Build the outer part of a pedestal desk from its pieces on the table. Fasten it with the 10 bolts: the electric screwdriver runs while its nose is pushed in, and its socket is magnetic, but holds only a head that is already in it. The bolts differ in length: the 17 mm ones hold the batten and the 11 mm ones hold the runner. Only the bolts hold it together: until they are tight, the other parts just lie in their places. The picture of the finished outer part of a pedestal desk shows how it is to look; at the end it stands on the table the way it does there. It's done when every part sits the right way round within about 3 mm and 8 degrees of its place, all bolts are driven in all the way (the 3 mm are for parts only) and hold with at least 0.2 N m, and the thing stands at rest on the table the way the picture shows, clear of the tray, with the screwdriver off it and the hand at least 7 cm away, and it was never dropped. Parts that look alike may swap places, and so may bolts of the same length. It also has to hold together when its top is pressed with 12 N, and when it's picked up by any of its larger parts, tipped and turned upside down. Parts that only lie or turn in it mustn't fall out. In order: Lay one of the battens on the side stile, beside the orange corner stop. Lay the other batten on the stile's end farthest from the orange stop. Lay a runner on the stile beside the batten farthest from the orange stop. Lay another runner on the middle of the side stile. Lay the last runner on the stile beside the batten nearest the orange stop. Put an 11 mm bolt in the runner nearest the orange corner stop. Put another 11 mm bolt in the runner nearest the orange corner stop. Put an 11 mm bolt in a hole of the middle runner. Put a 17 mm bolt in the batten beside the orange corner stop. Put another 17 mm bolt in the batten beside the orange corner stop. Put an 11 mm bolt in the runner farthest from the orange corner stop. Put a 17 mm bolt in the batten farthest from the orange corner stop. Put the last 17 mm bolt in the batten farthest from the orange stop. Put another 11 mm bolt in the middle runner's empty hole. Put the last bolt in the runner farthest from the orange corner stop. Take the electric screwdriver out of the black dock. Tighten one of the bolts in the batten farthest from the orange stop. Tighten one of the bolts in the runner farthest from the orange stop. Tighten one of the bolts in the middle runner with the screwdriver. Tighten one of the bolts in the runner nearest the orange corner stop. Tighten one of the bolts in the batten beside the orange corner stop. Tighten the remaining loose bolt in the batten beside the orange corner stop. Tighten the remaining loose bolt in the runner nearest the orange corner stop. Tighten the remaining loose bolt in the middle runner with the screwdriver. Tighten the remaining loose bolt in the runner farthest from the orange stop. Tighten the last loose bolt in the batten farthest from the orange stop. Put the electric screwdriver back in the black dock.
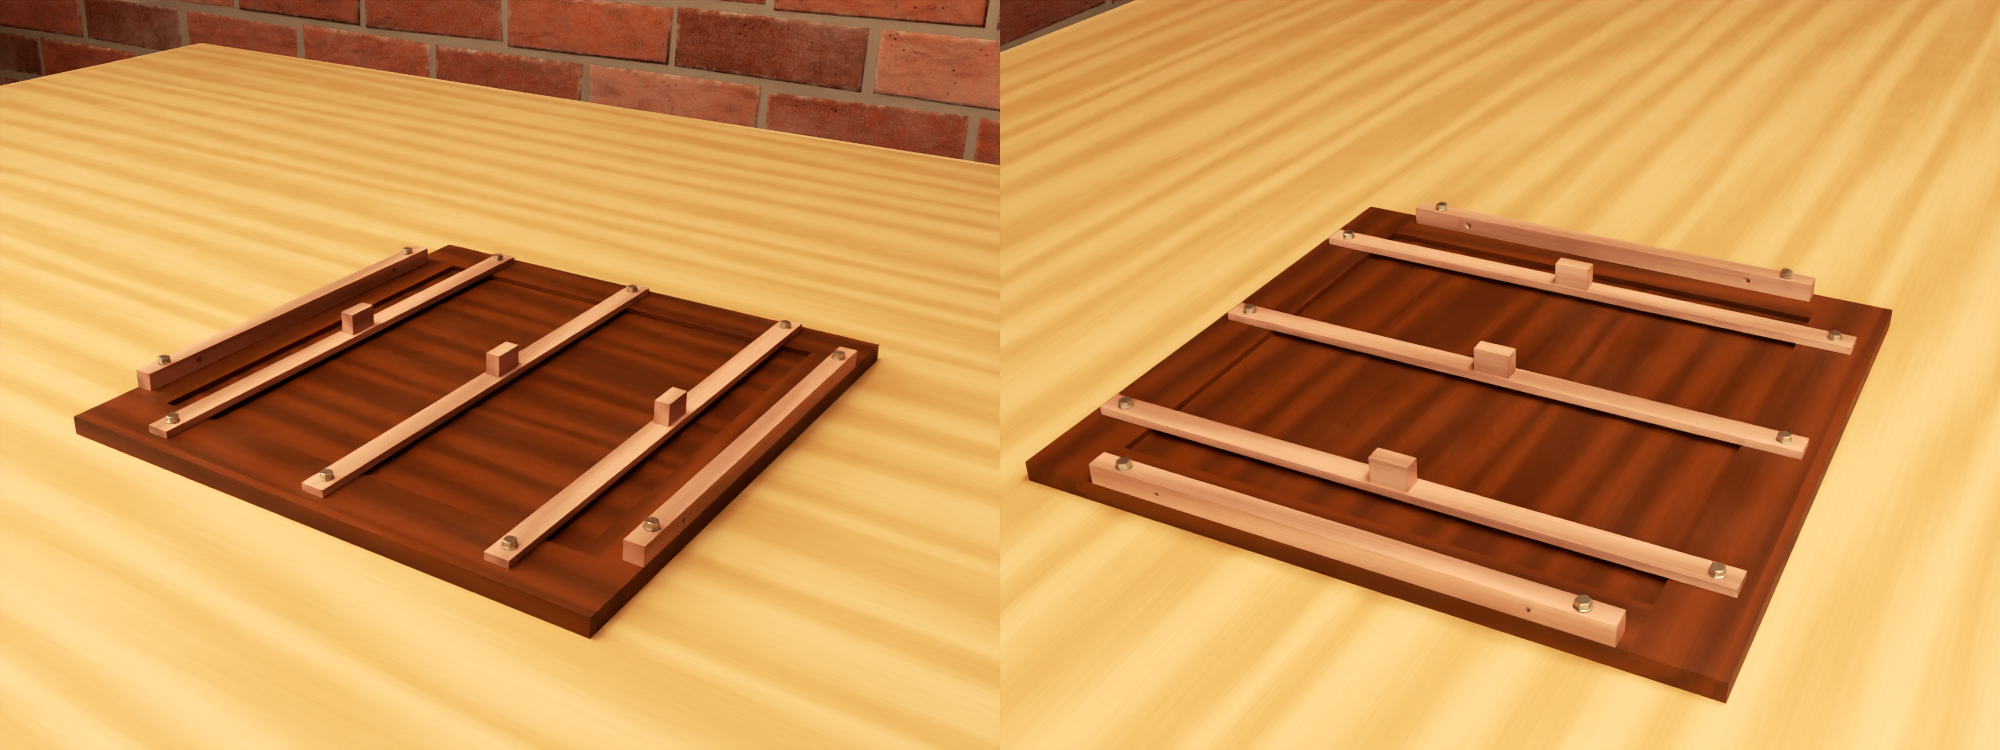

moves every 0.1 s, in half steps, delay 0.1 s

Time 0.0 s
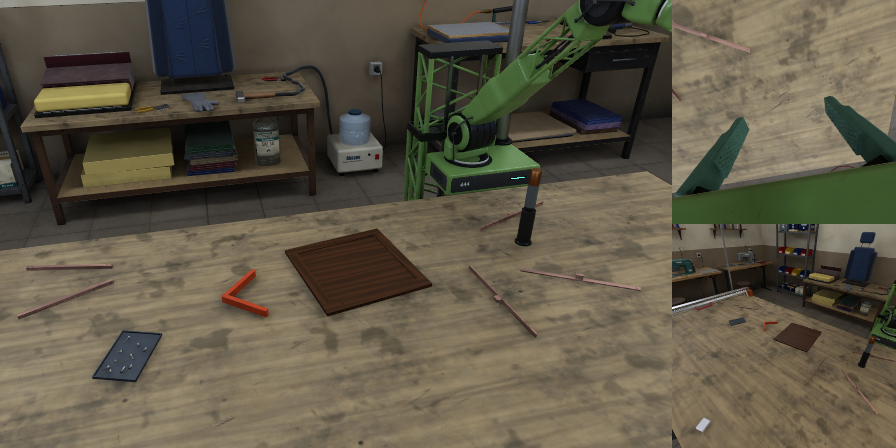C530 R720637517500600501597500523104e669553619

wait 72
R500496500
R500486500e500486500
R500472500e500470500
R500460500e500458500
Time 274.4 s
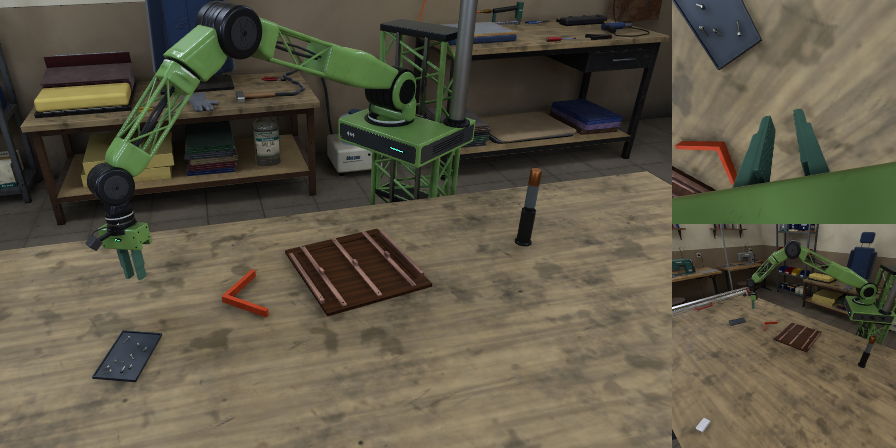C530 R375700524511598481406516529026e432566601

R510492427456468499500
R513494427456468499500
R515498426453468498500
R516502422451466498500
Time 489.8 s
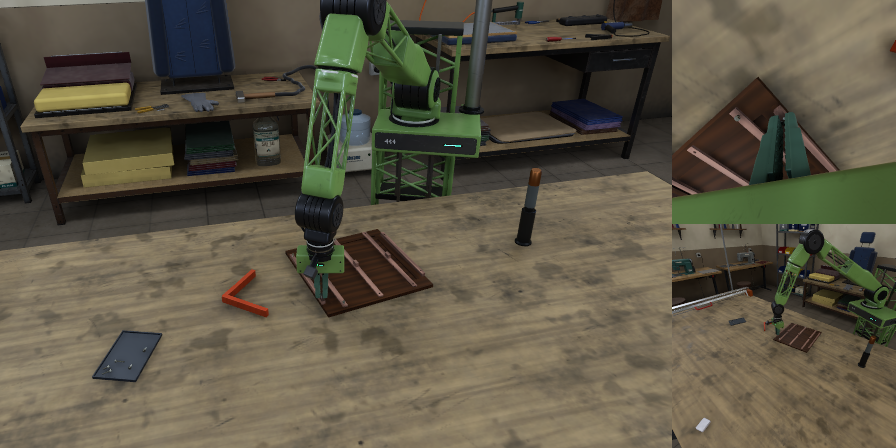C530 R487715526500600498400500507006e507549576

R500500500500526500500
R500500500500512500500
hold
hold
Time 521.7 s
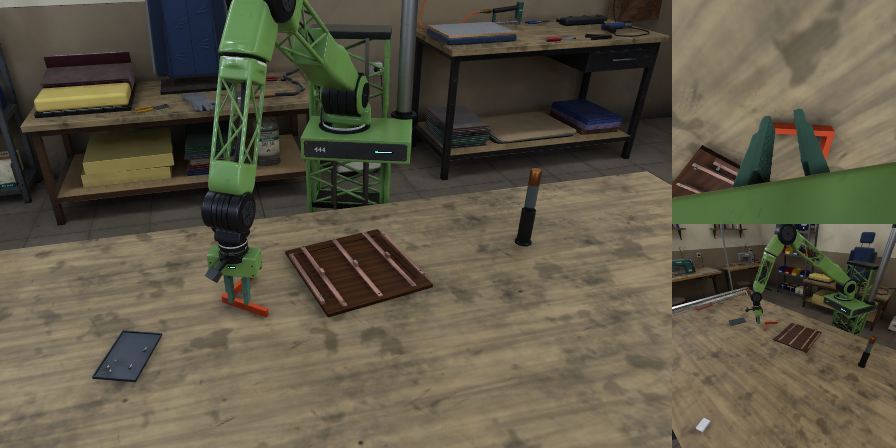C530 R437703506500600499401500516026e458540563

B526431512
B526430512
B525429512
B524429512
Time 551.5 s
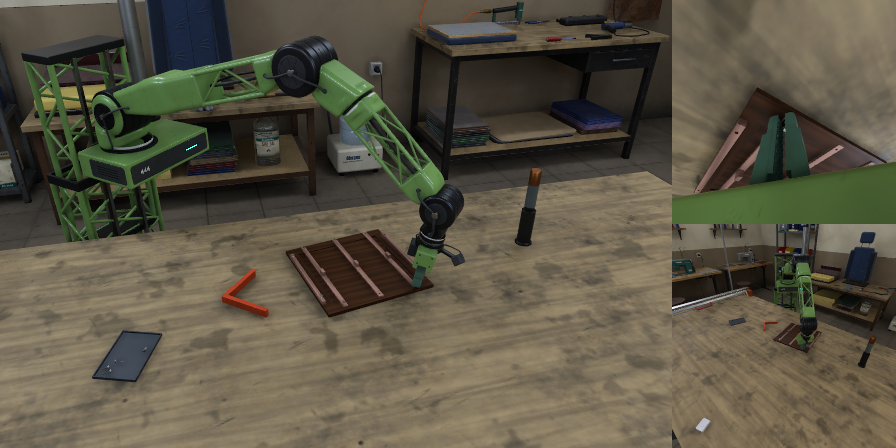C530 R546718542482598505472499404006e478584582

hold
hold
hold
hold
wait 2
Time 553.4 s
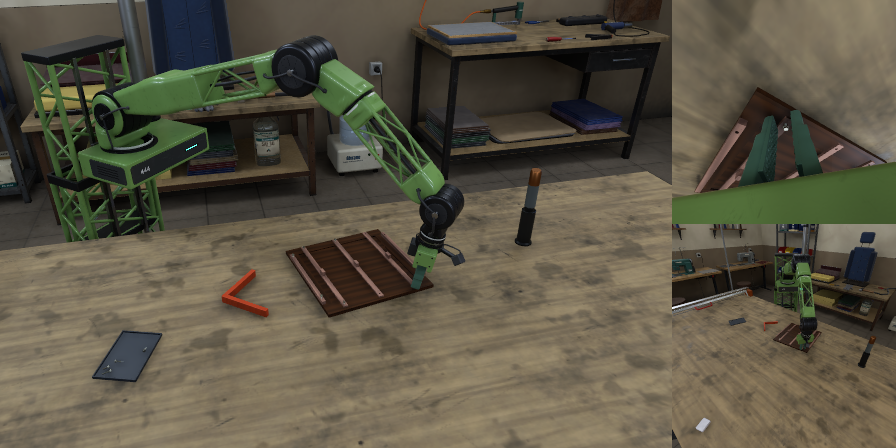C530 R546717542482598505472499404011e478584582

R500498500
R500494500
R497488500500500500509
R496480501
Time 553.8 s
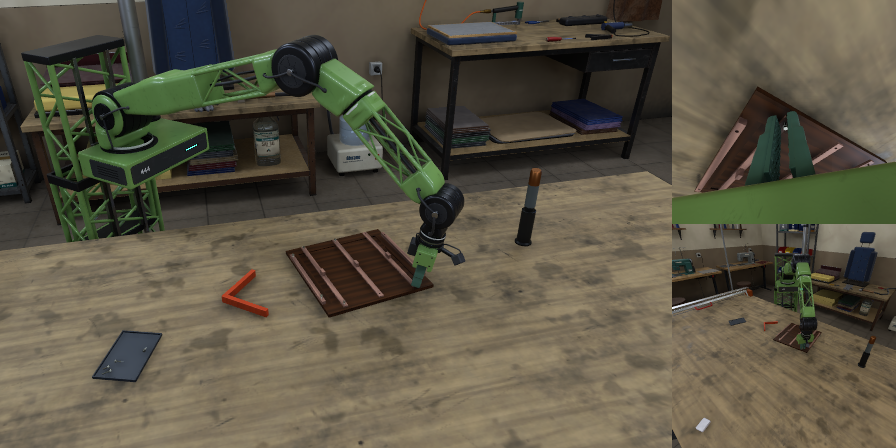C530 R546717542482598505472499404011e478584582

R494476502500500500512
R496480501
R496486501
hold
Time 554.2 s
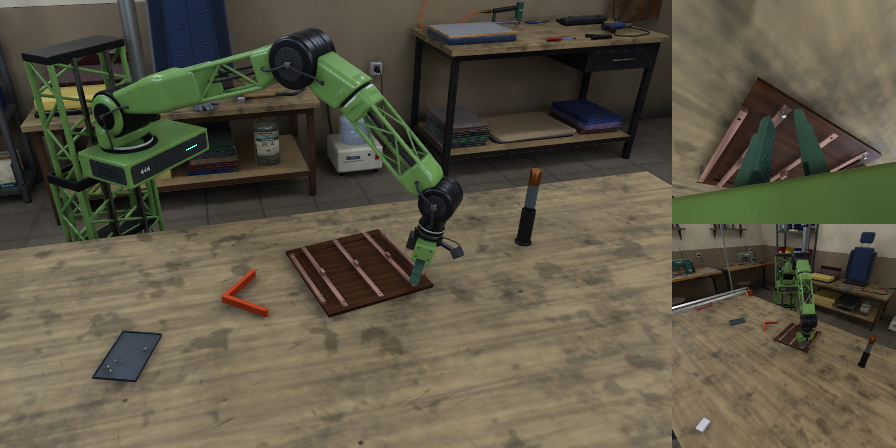C530 R545712542482598505472499404026e477580583

hold
hold
hold
hold
hold
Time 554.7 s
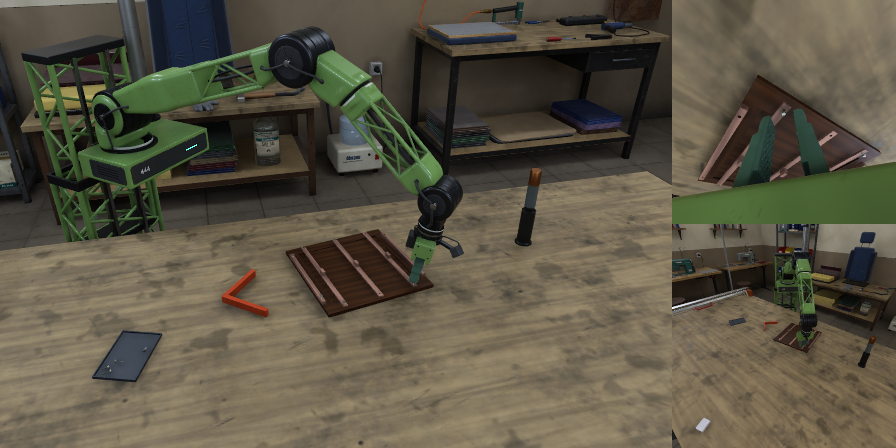C530 R545712542482598505472499404026e476579583

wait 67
R500492500
R500476500
R500466500
R500464500
R500476500
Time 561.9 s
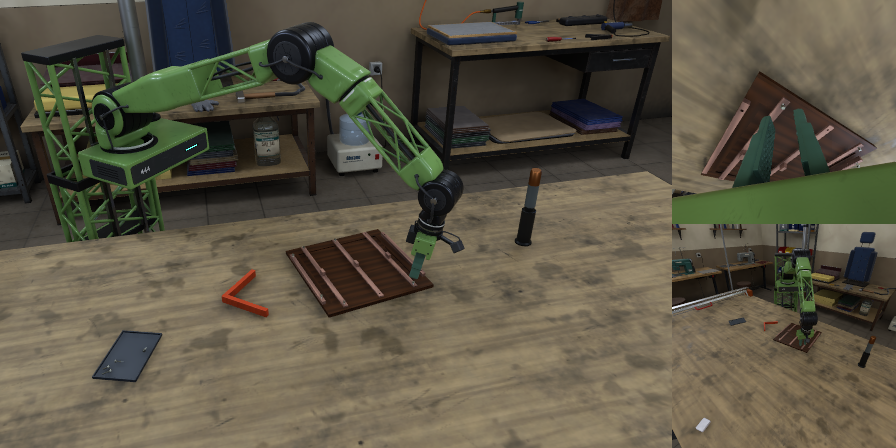C530 R545707542482598505472499404026e476576583

R500488500
hold
hold
R500498500
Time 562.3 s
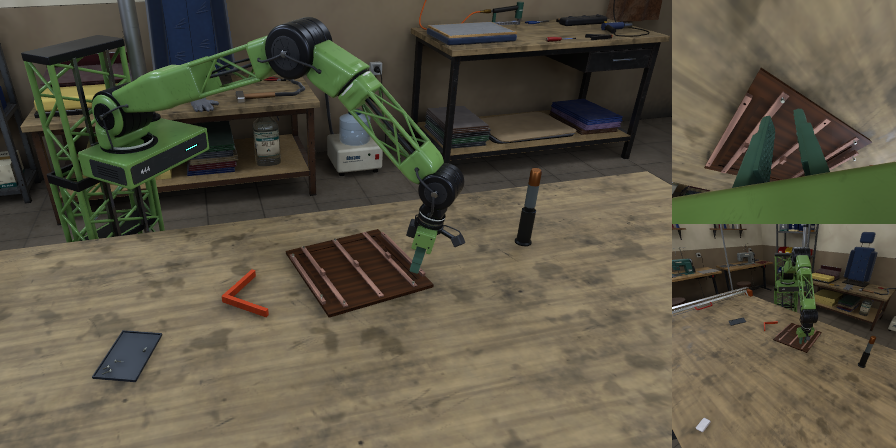C530 R545704542482598505472499404026e475574584

B500500498
B500500489
B500500473
B500500456
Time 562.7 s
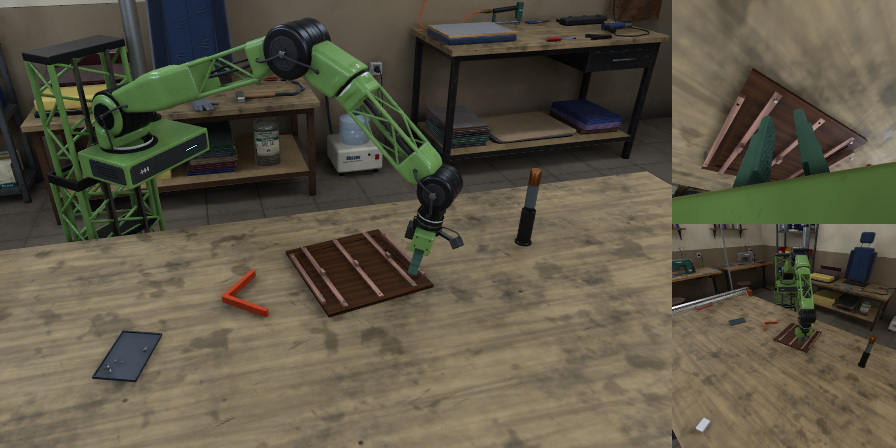C530 R542704538482598505470499405026e474574582

B500500443
B499499436
B499499435
R500500500 B500500440
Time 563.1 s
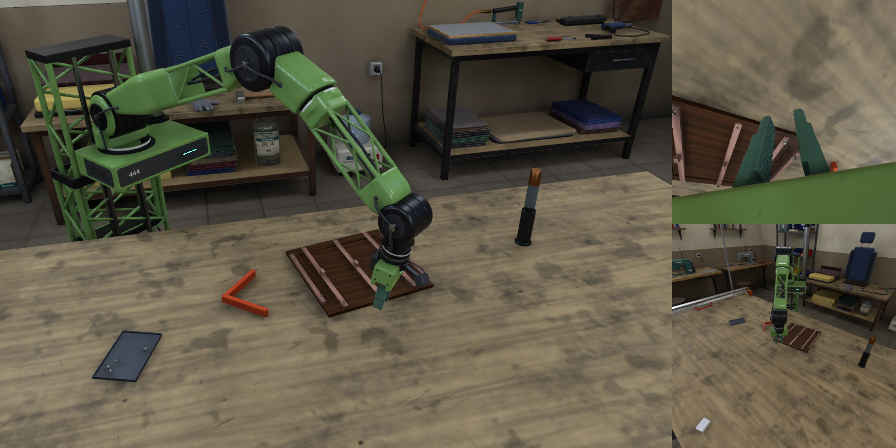C530 R516704502483598508454499411026e458574559

B500500452
B500500467
B500500485
hold
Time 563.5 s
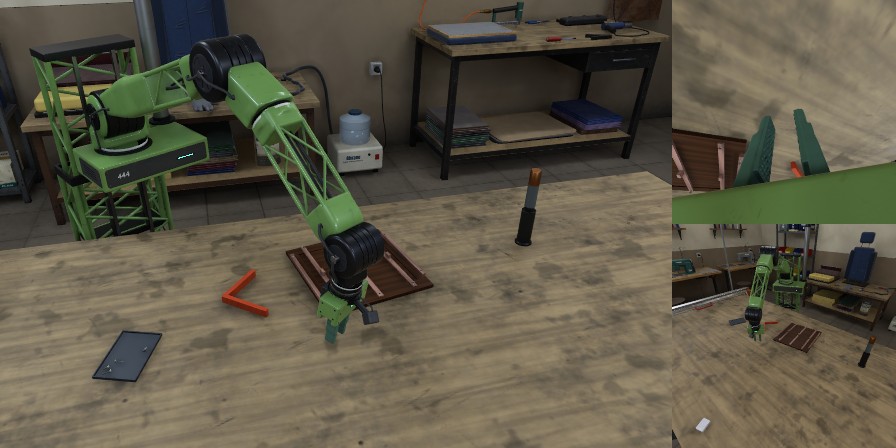C530 R493704478484598511443500418026e441574540

hold
hold
hold
hold
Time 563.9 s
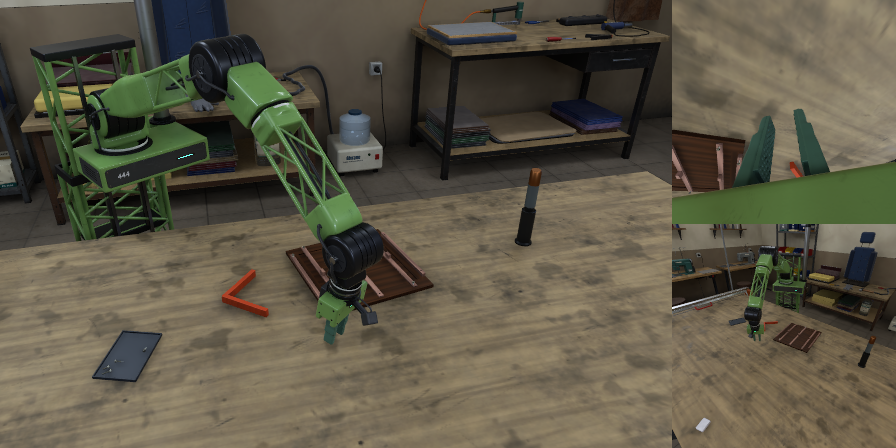C530 R493704478484598510443499418026e440574540

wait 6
R497500500500498500500
R489496499501490502500
R476492497501480504500
R459488496502464509500
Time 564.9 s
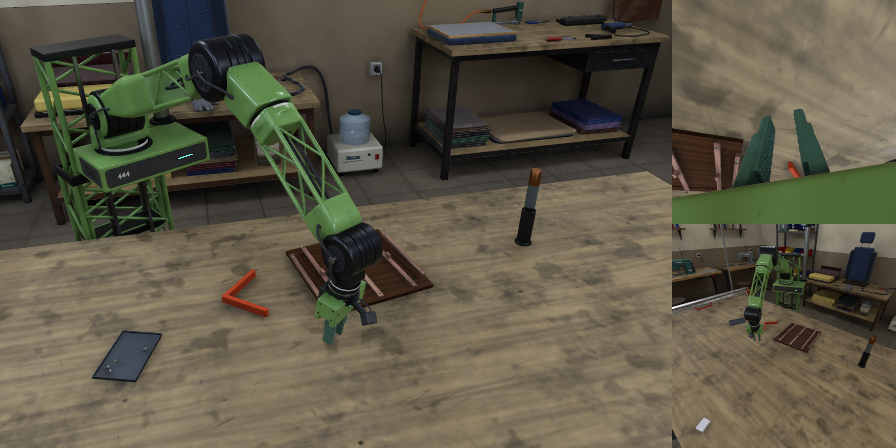C530 R492704478483598510446499416026e440573540

R442486495505450512500
R432486493509440513500
R430486493512436516500
R428488494513436518500
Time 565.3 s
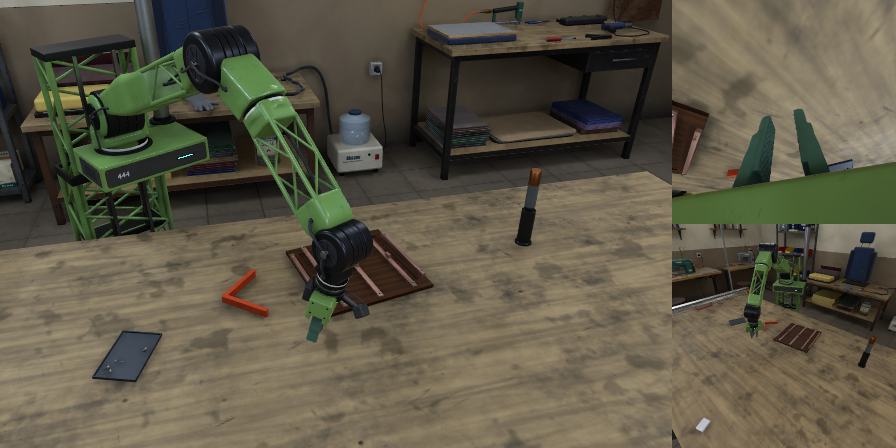C530 R481701477474596507477500403026e437569540

R425488494514436519500
R424490492517436520500
R427490492518438521500
R427490492521438521500
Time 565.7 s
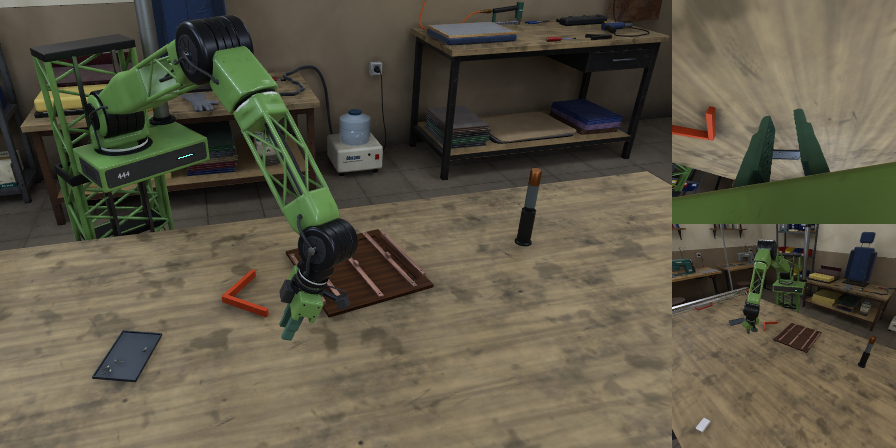C530 R465699475460592501524511403026e434564540

R427490492524440521500
R428494494525440523500
R431496494527442524500
R431496494530444525500
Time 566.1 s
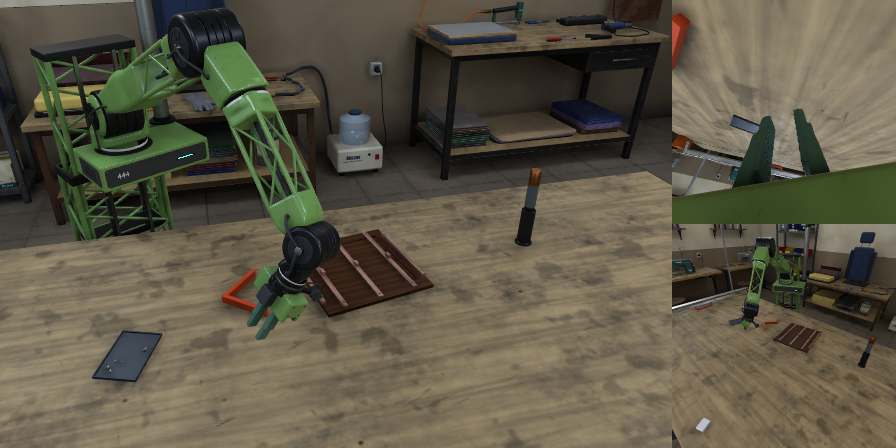C530 R449697474447585495560533427026e431561539

R430496493530444525500
R428496494532446525500
R430496493534446526500
R431498491535448528500
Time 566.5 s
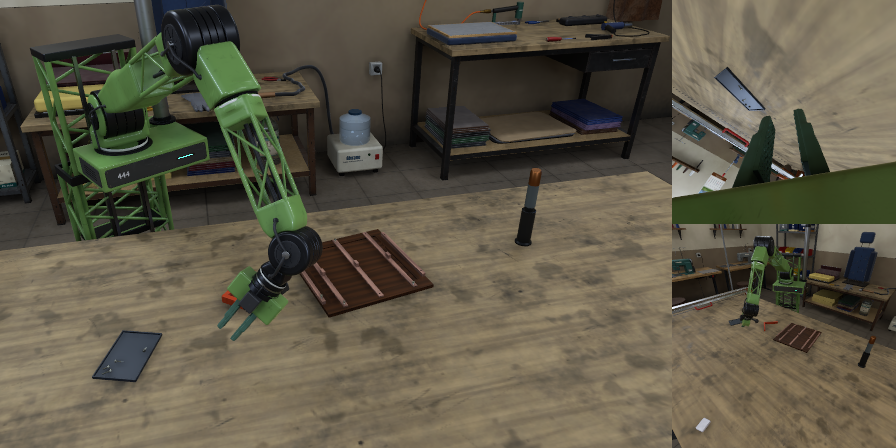C530 R434696473437577489575557466026e428559538

R434500494537450526500
R434502494538452528500
R432502493539452529500
R435506493541452528500
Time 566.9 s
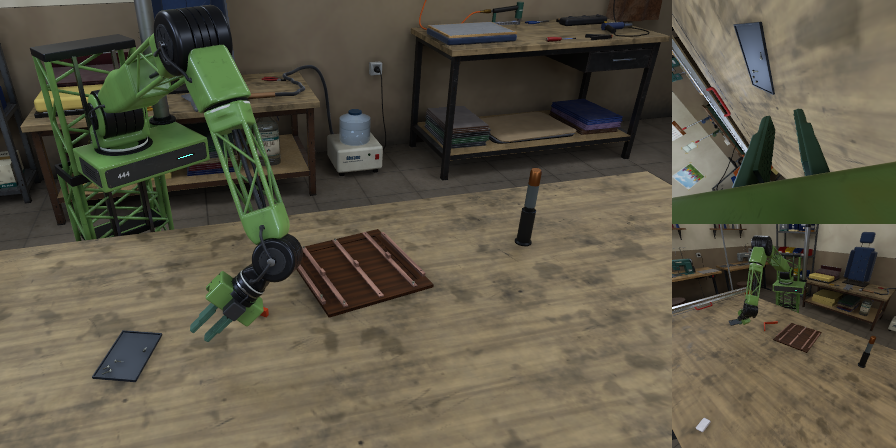C530 R420696471428567483566574512026e425559535

R435506493541454528500
R435506493542456530500
R434508494543458531500
R434510494545458530500
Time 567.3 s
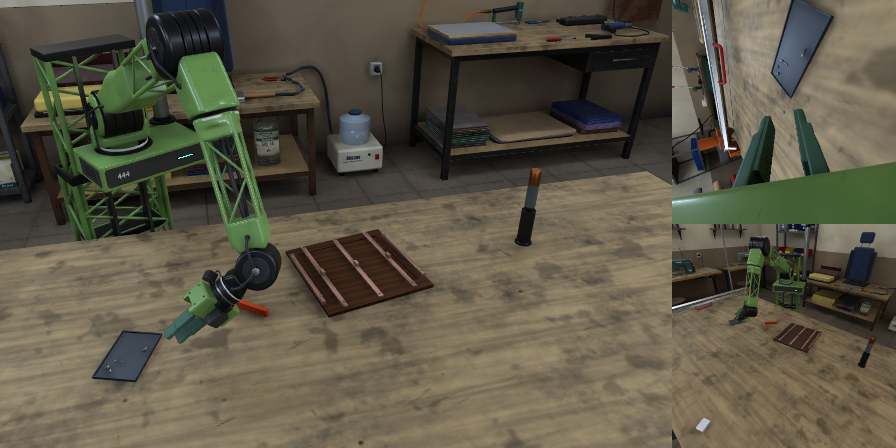C530 R406697469422558476538575554026e421560532

R437510494545460530500
R437510494546462531500
R437512494547462533500
R435514493546462531500
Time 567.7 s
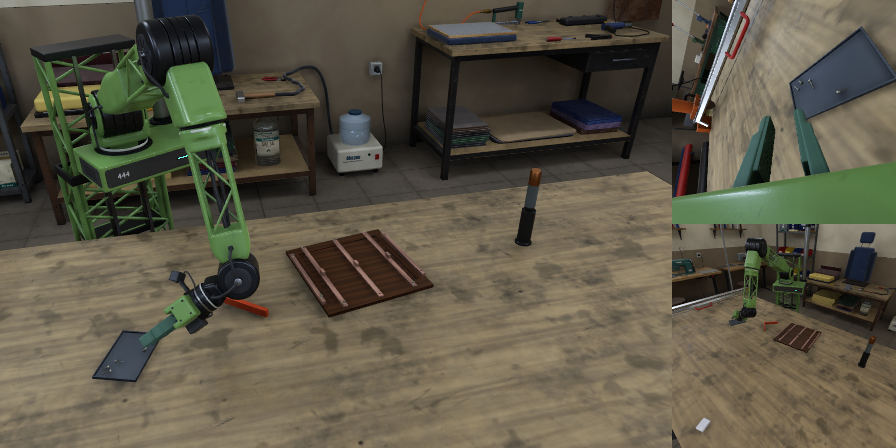C530 R392699468418549470503555584026e417563528

R437514494546464531500
R439518495545468530500
R449524494541472525500
R462530496531478520500
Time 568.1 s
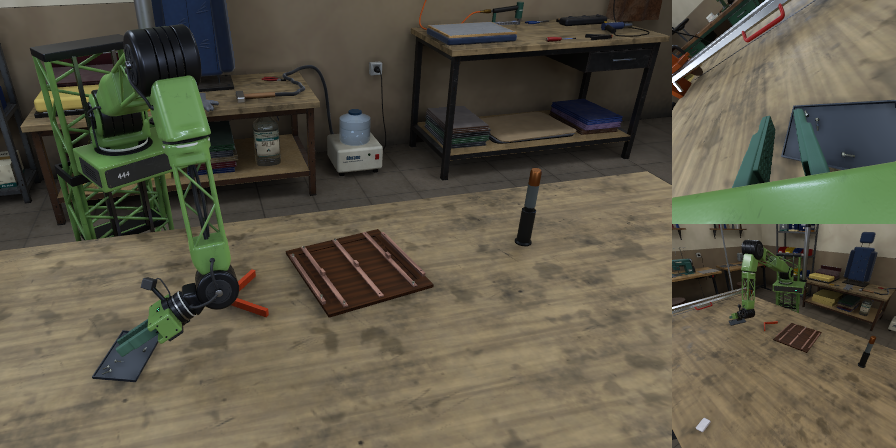C530 R378703467417542464470520593026e412566522

R475530498520486514500
R489524499
R497516500501498502500
hold
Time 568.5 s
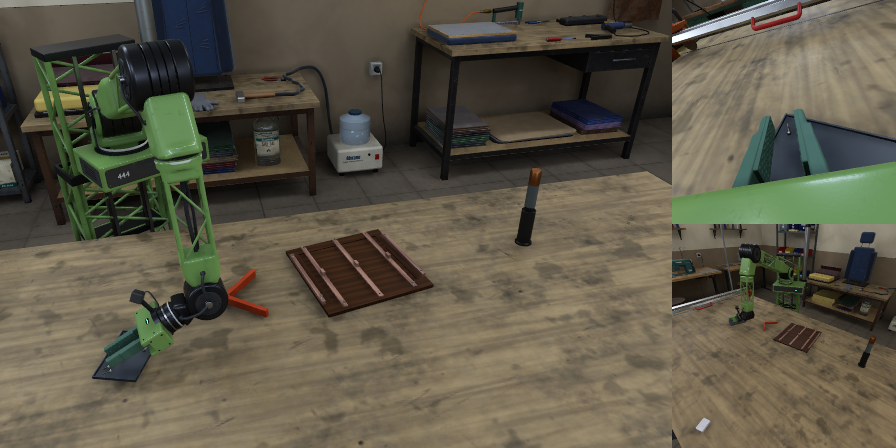C530 R372708467417539461458501591026e410572518

hold
hold
hold
hold
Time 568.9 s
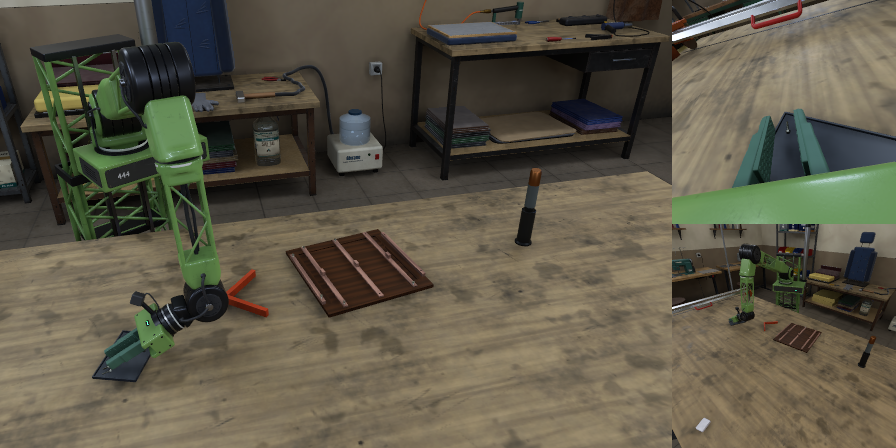C530 R372709466417539461458501591026e410573518

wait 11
R500500500502500499496
R499504498
R499510498500500500494
R497518497
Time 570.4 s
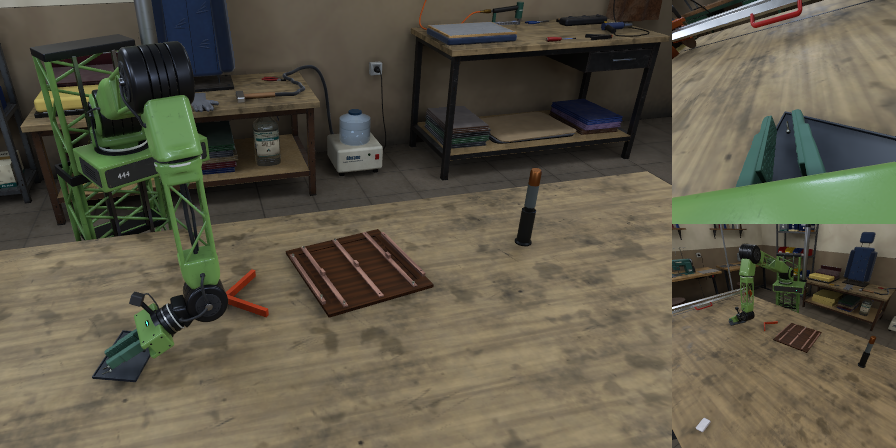C530 R372710466417540461458501591018e410572518

R495520497502500499497
R495520497
R495518497
R495514497
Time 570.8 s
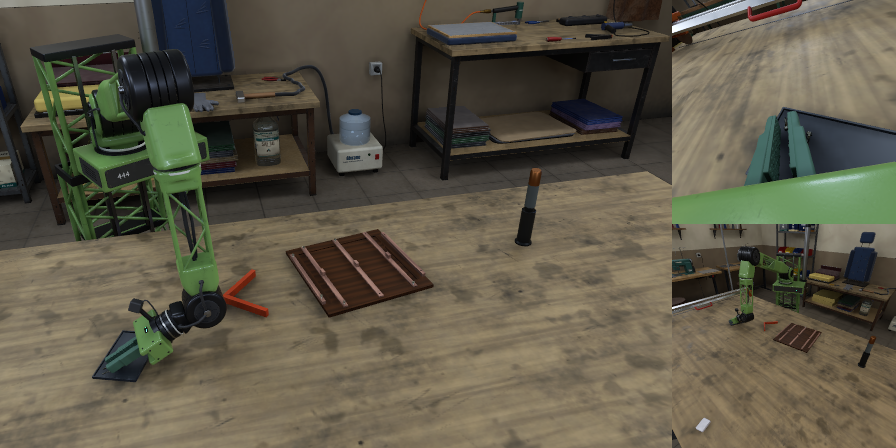C530 R371714466417540461458500591012e409576516

R496508498
R497504500
R499502498
hold
R499504498
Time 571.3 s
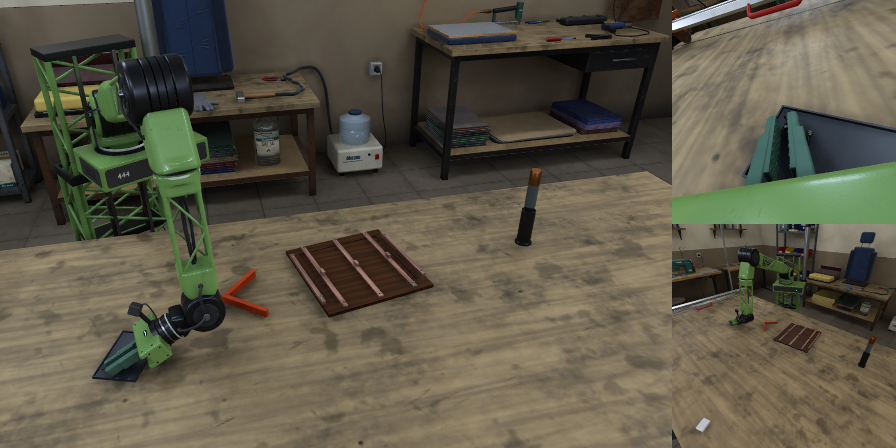C530 R371715465417540461458500591011e409577515

R497504500500500500489
hold
hold
hold
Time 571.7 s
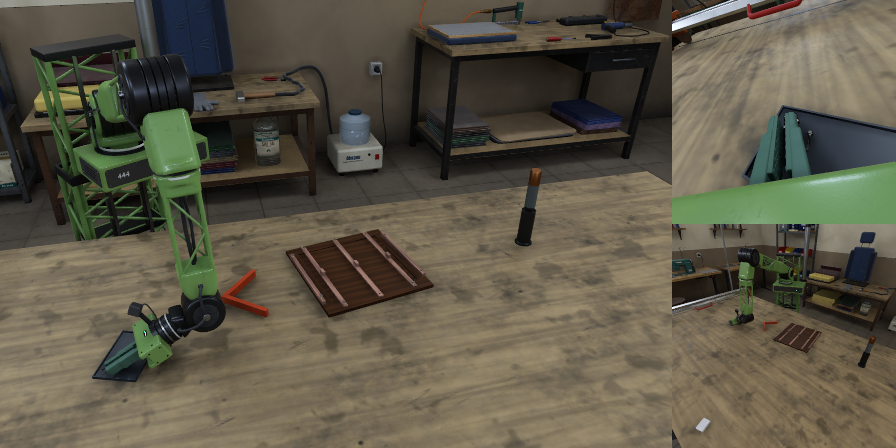C530 R371715465417540461458501591007e409578515

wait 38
R499502498
R500494500
R500484500
R498466501
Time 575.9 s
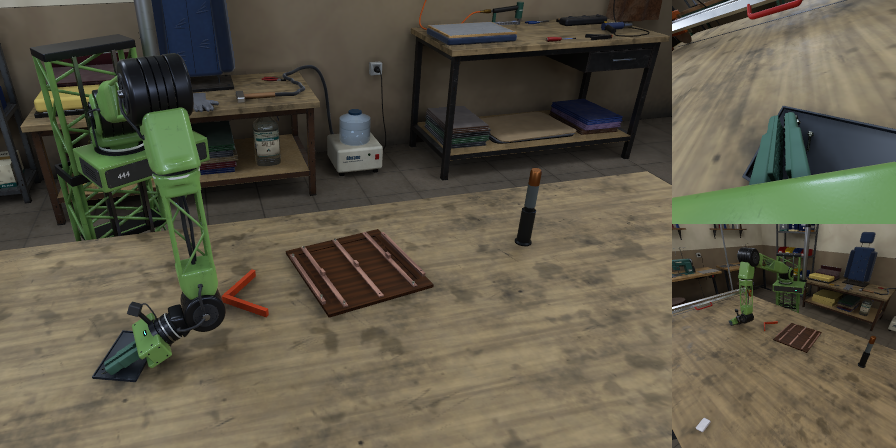C530 R370715465417540461458500591006e409577515

R498452501
R499442498
R500440500
R500454500
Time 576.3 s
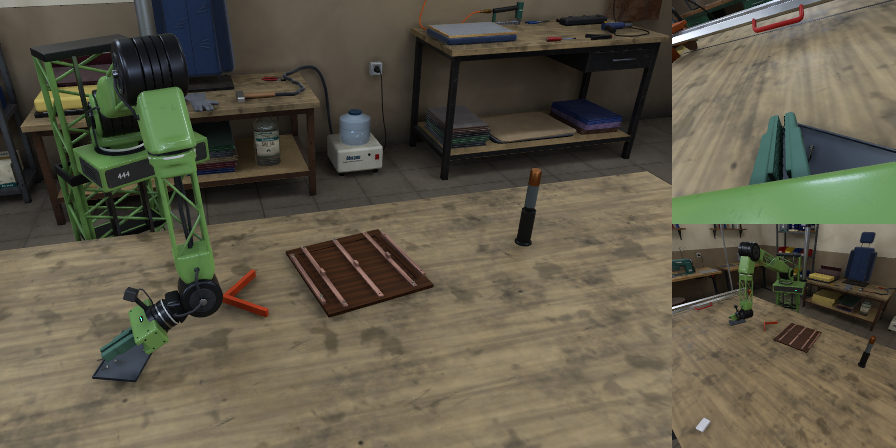C530 R370704465417541461458501591006e407569518

R500468500
hold
R500494500
hold
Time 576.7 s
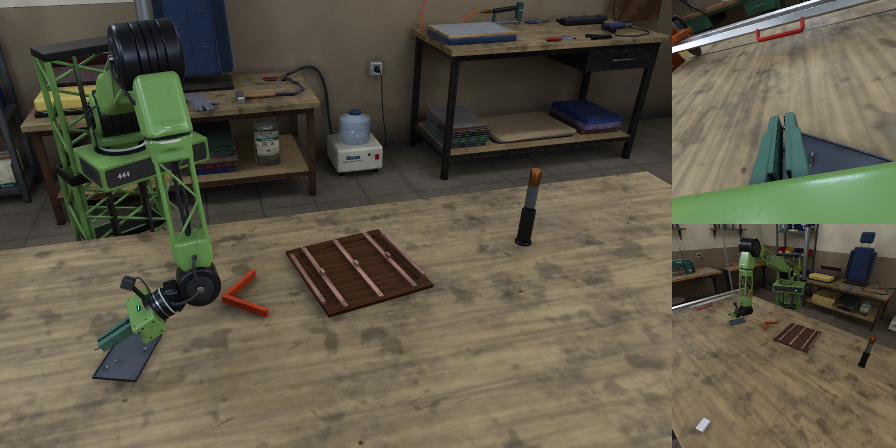C530 R370698465417540461458500591006e406562521

hold
hold
B500500506
B500500521
B500500538
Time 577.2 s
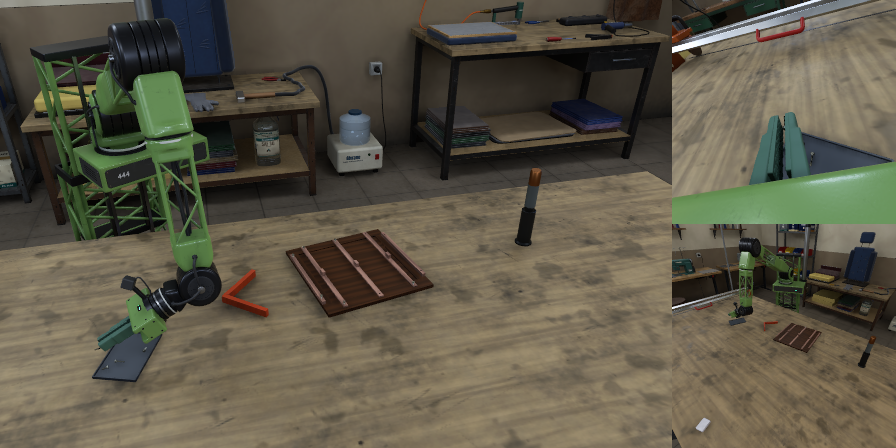C530 R371698465417540461458500591006e407562521

B500500548
B500500546
B500500534
hold
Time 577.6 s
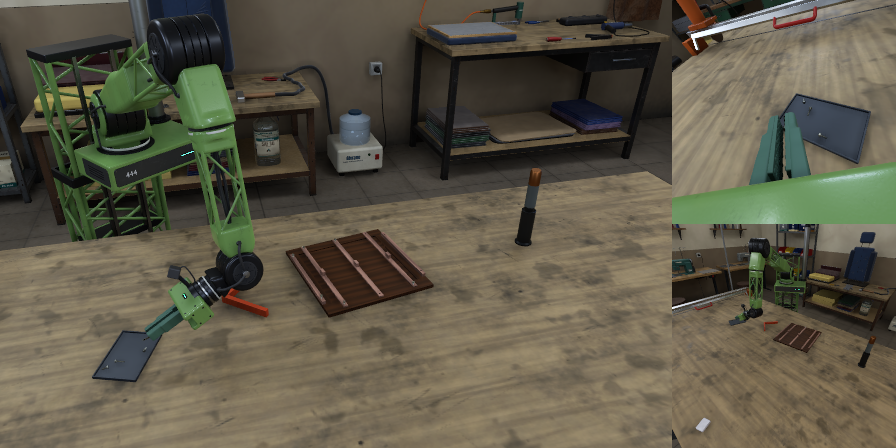C530 R396698473423540451447500585006e424562533

hold
hold
hold
hold
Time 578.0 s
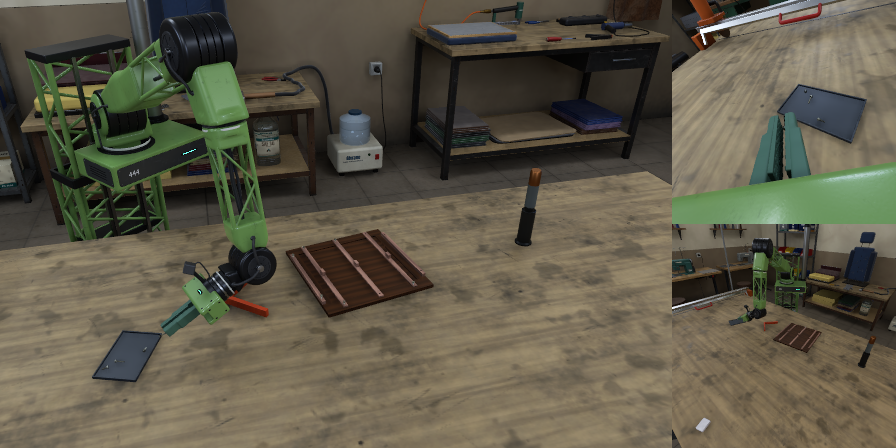C530 R401698475424540449445500583006e427562536

hold
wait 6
R503500500
R514502507502500496500
R527502516505500493500
